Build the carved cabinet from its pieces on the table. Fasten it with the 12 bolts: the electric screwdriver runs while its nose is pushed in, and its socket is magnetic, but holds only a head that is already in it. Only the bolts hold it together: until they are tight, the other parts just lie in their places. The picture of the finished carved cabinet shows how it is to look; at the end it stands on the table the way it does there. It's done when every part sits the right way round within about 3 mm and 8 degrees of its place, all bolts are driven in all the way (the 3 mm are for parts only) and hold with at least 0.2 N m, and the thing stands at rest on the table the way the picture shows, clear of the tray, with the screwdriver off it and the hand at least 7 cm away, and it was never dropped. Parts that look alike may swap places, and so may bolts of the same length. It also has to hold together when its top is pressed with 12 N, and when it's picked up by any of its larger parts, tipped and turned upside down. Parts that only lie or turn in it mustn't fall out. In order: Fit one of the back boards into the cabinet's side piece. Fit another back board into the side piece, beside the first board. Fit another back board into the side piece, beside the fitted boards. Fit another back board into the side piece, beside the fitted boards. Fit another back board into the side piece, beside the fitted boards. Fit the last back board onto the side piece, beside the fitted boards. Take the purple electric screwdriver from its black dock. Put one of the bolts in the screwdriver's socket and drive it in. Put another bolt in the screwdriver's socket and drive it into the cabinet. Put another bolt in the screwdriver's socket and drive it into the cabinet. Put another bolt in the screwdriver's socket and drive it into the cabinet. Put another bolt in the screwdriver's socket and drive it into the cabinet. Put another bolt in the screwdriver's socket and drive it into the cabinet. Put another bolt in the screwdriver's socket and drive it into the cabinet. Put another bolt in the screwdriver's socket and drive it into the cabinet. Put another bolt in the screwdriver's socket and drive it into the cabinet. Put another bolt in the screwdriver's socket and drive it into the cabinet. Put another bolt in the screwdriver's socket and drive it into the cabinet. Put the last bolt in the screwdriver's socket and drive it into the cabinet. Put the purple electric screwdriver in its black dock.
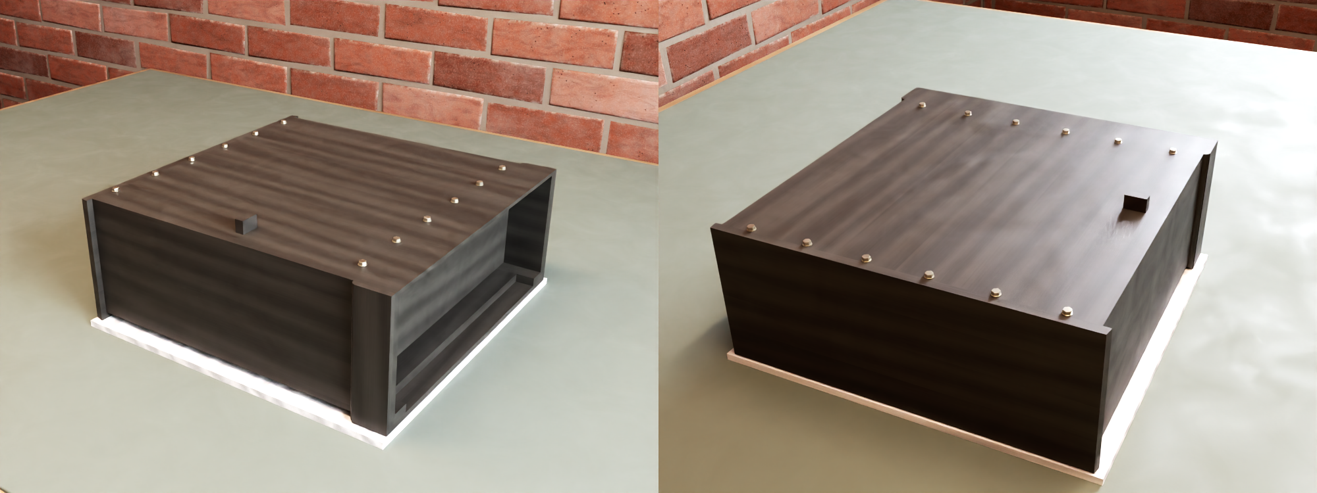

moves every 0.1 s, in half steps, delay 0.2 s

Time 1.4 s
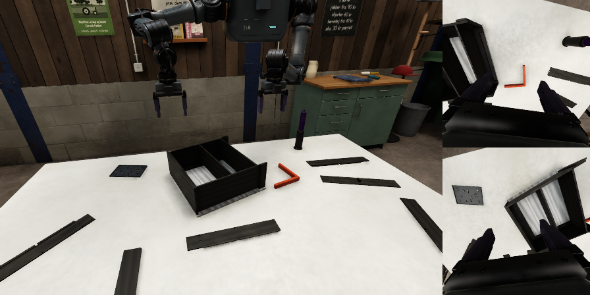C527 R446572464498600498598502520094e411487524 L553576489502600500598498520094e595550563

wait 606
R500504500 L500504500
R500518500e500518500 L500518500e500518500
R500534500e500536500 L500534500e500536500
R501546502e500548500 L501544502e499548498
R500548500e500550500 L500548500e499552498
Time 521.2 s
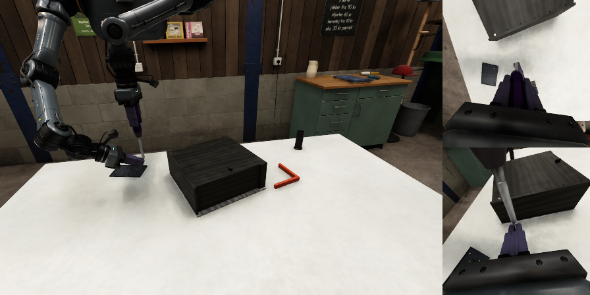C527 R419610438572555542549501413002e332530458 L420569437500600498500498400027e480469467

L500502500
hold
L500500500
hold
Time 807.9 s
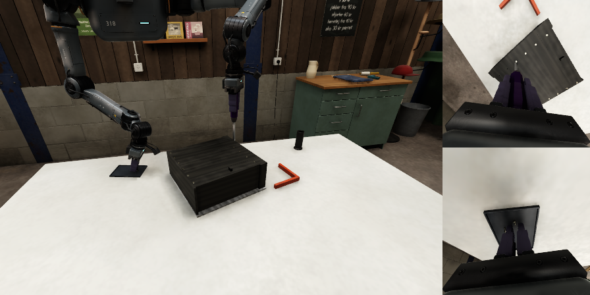C527 R390643473464593500504502400010e335549504 L510569473499600498464498407027e539464531

R500506500
hold
R501502502500500500490
hold
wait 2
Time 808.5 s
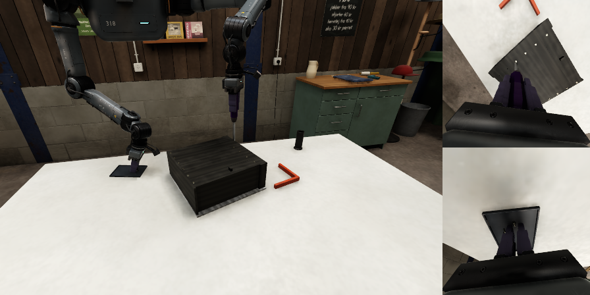C527 R390644473464593500504502400010e335549504 L510569473499600498464498407027e539464531

hold
hold
hold
hold
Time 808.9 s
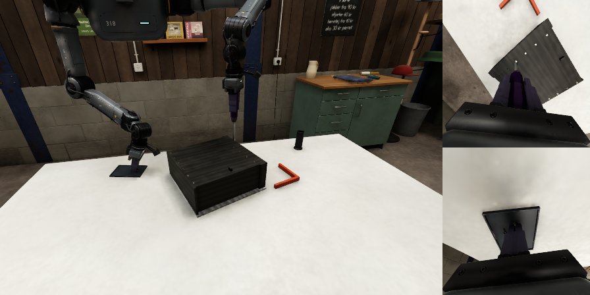C527 R390644473464593500504502400002e335549504 L510569473499600498464498407027e539464531

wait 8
Re491500490
hold
Re492498490
hold
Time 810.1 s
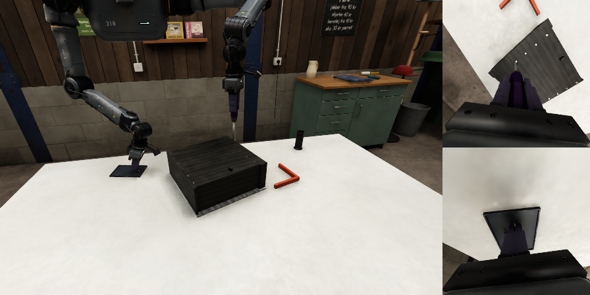C527 R390644473464593500504502400002e334549503 L510569473499600498464498407027e539464531

R500502500e496498489
R501488497 L491498497
R503468495499500498500 L475494489
R514458485501500485500 L455490483
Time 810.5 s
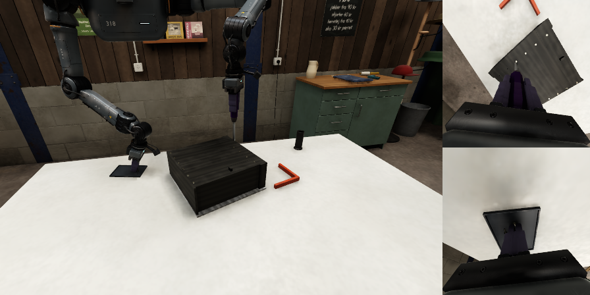C527 R390643473464593500504502400002e333549500 L510569473499600498464498407027e539464531

R526460470503500470500 L436488477
R533464460502500460500 L421486469500502500500e478492432
R537468459501500451500e489500556 L408484463500504500500
R540470460502500447500 L403488460501504502500e461496414
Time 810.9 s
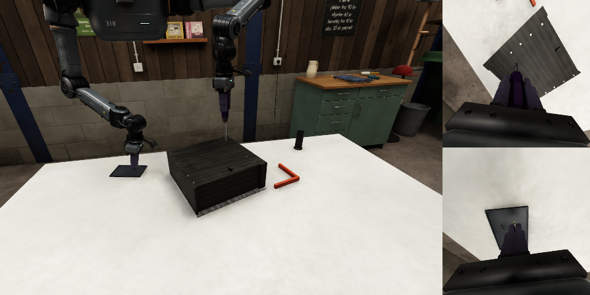C527 R394635468479598501505502400002e329549504 L498567468500600498464498407027e537464524

R534472462502500447500e531506570 L402490464501504502500
R537470459502500447500 L403490460498506501500e447496414
R533470458502500449500e572506540 L402492463500506500500
R535468457502500449500 L402492456500504500500e434500418
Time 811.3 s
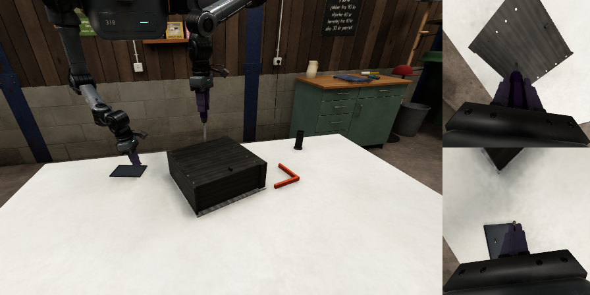C527 R403628460519598503506502400002e331548518 L477565460499600498461498408027e529464505

R531472460502500449500e566508483 L405498461500504500500
R535466459502500449500 L403494460498504501500e427500431
R534468462504500448500e530510442 L405498466500504500500
R533464460503500451500 L410494462498504501500
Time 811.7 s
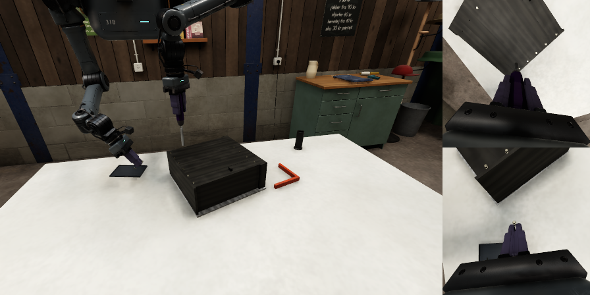C527 R411621450556583505506502400002e345547521 L455564451499600498458498409027e515464487

R528468462503498459500 L422500468500504500500
R523472467503498470500 L439498475
R518480471501500483500 L458498482e460498479
R512490484e505498482 L478498490
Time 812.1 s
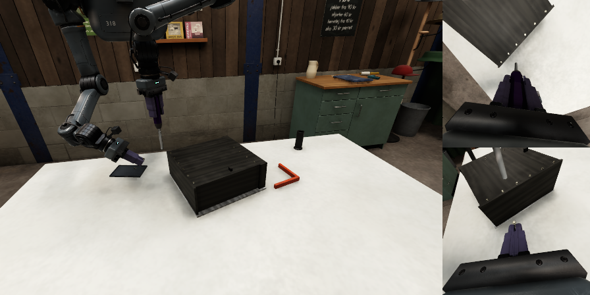C527 R418612442580559507507502400002e350548508 L436564443499600498455498411027e498466475

L492500496e492498496
R501500502e503510503
hold
hold
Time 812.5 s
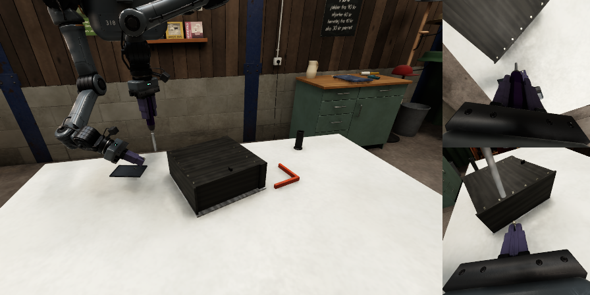C527 R420610440583555507507502400002e350547502 L432564442499600498455498411027e492467471

hold
L493498498
L477498495
L459500490
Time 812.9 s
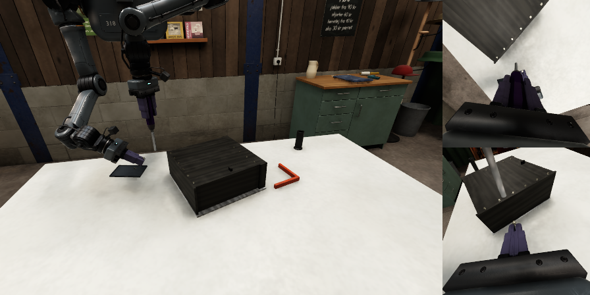C527 R420610439583555507507502400002e350548502 L432564441499600497455497411027e493466472

L446502488
L448504488
L466512492
L484516497e482504495
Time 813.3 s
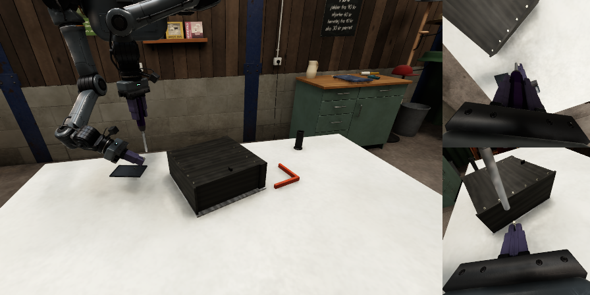C527 R420610439583555507507502400002e350548502 L424564439499600498455498411027e485468468

R502500499e499500498
hold
hold
R500498500499500498500
